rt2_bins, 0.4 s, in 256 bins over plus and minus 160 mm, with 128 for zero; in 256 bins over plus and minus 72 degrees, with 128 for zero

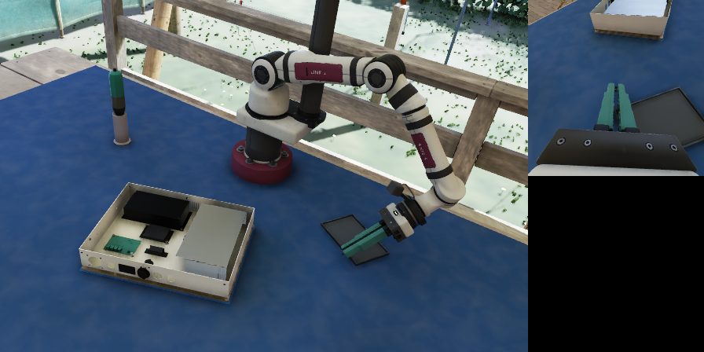R 199 354 46, 59 -55 -59, -76 -62 -19, 6. Camera 969 546 768, -71 -39 -58, -54 84 9

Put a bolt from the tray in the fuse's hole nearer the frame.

0 174 101 137 156 120 89 255
